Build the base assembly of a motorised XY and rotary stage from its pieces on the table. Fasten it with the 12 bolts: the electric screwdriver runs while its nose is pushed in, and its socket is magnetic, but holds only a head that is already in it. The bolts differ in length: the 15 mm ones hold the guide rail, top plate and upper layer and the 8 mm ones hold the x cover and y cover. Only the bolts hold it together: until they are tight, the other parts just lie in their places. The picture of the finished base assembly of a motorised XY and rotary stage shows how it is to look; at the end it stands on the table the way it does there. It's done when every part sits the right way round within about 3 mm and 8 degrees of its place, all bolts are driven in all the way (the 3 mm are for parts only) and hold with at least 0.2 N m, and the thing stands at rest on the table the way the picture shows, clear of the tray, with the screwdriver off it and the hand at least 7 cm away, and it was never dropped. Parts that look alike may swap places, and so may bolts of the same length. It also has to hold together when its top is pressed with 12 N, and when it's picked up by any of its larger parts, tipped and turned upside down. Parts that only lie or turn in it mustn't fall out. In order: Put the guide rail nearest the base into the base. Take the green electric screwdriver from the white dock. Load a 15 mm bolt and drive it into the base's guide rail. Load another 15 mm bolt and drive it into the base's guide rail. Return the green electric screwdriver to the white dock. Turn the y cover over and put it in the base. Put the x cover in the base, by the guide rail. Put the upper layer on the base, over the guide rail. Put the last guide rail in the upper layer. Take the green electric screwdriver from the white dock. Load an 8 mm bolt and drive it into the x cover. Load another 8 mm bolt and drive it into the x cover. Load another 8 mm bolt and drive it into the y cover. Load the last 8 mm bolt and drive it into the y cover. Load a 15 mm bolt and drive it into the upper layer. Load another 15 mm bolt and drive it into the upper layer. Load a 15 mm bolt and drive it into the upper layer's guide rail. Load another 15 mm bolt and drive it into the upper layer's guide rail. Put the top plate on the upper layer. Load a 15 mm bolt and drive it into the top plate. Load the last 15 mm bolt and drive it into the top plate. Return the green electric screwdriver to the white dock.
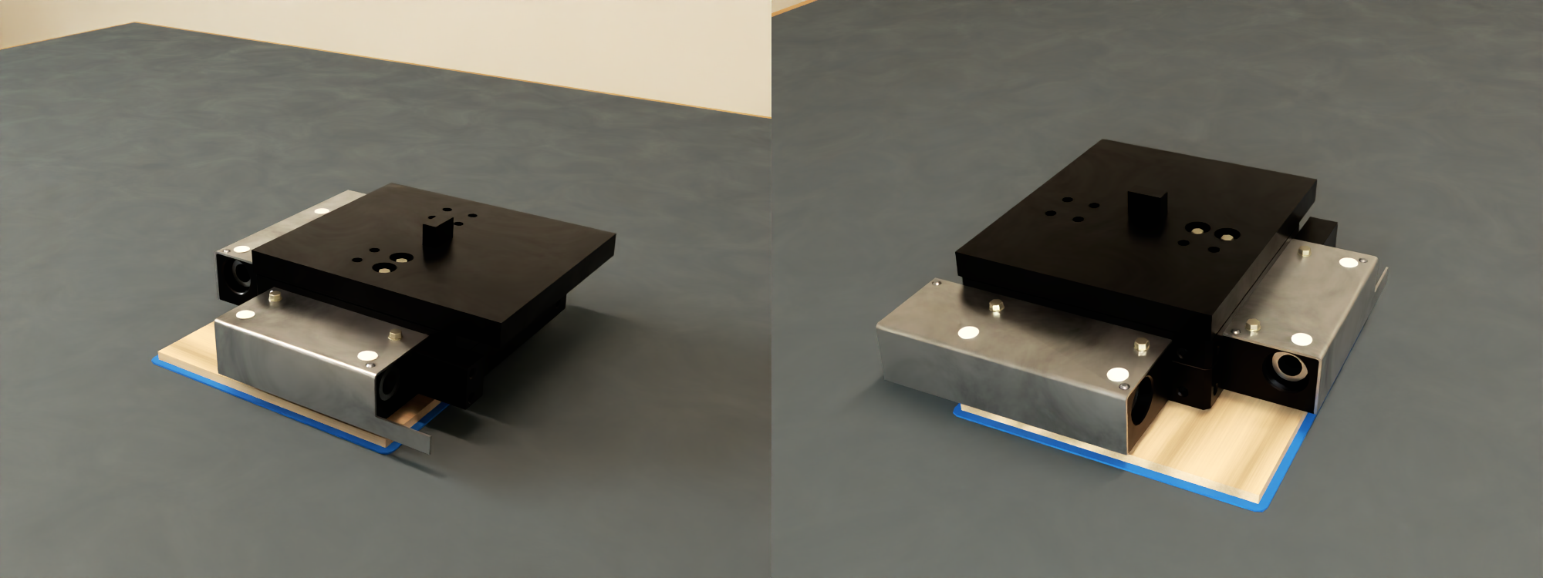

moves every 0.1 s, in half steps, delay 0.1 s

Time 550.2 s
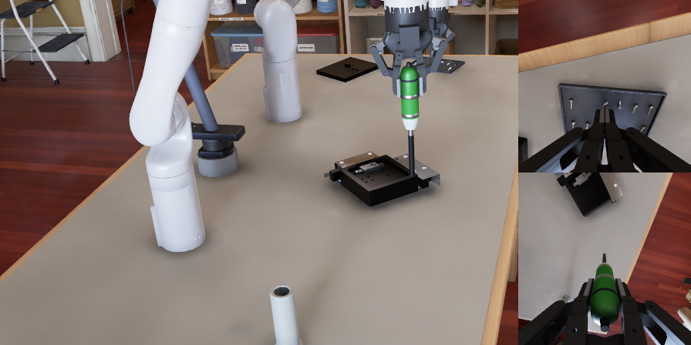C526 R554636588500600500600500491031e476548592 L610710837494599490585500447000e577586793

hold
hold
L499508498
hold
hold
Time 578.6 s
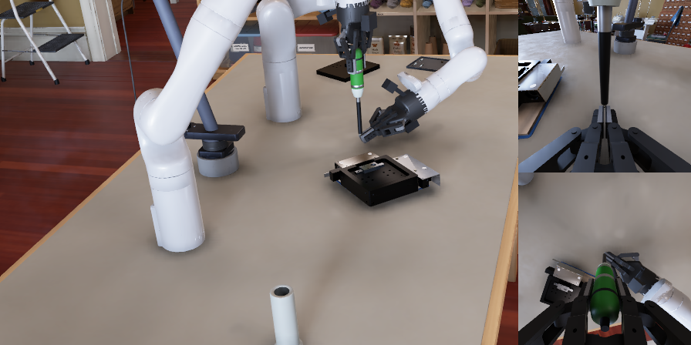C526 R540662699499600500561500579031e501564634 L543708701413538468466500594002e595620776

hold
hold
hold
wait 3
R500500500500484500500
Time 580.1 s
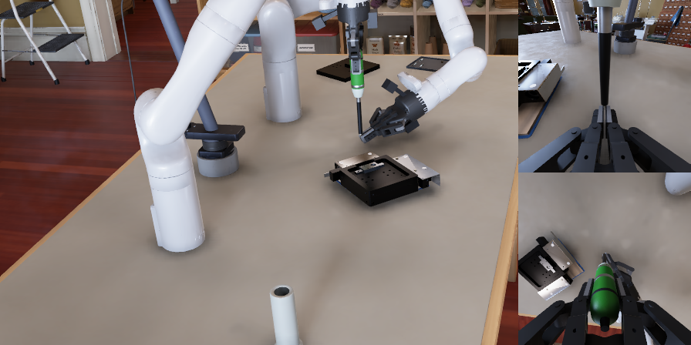C526 R540662700499600499517501599031e504566632 L543708701413538468466500594002e595620776

hold
R500500500
hold
hold
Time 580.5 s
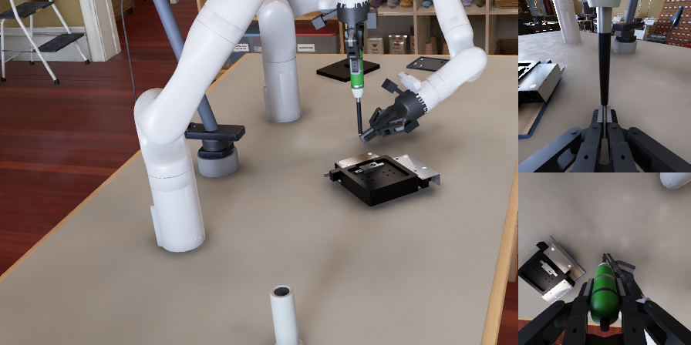C526 R540662700499600500525501597031e504566632 L543708701413538468466500594003e595620776

hold
R500500500499508498500
R498500501499530498500
R498500501499548498500
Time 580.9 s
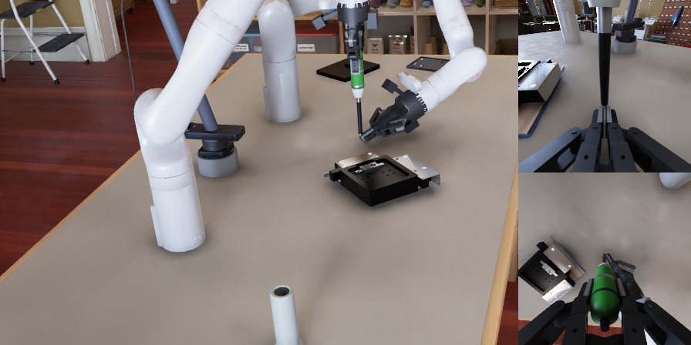C526 R540662700499600500529501596031e503566633 L543708701413538468466500594003e595620776

R500500500500554500500
R500500500500554500500
R500500500500554500500
R498498501499554498500
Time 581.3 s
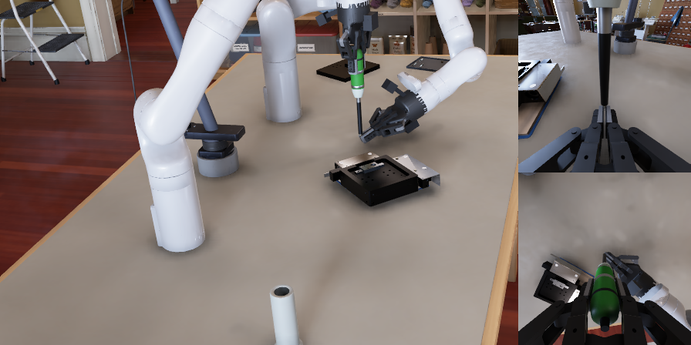C526 R540662700499600500563501577031e500564635 L543708701413538468466500594003e595620776

R498498501500556500500
R500498500500542500500
R500500500500508500500
R500498500500484500500
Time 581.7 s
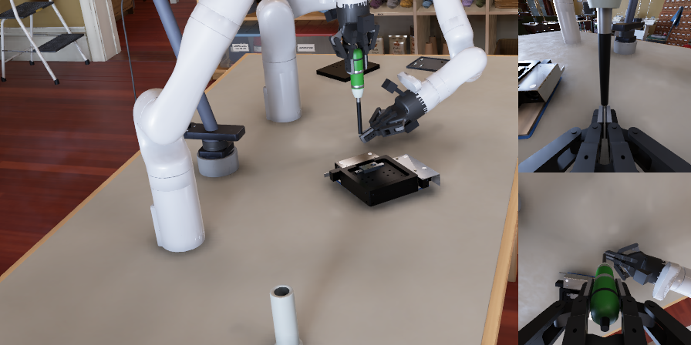C526 R540662700499600500585501553031e498563636 L543708701413538468466500594002e595620776

hold
hold
R500500500500498500500
hold
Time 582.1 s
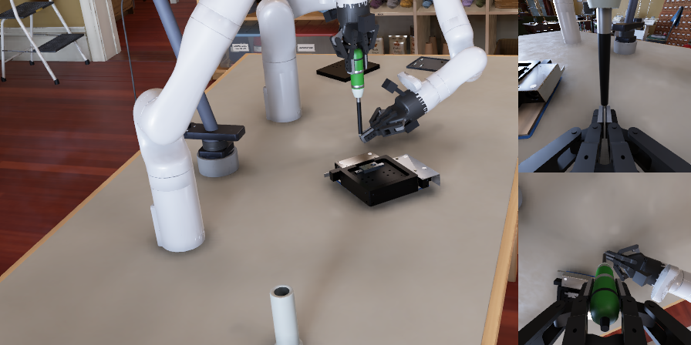C526 R540662700499600500581501559031e499563636 L543708701413538468466500594002e595620776

hold
hold
L500500500500500500504
hold
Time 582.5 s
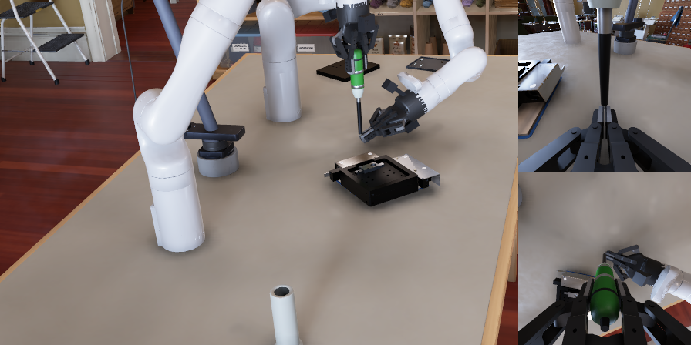C526 R540662700499600500580501560031e499563636 L543708701413538468466500594006e595620776

hold
hold
hold
hold
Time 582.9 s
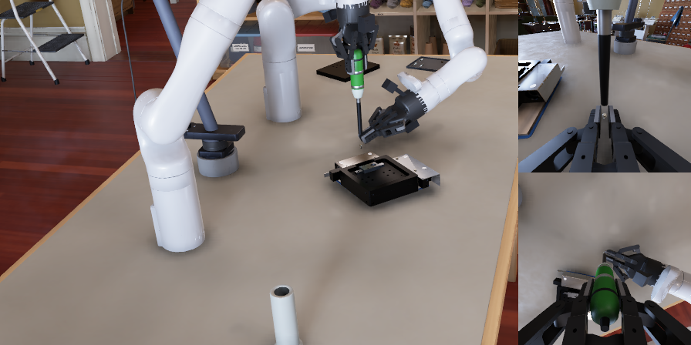C526 R540662700499600500580501560031e499563636 L543708701413538468466500594010e595620776

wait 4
R500494500
R500488500
R500474500
R498460501
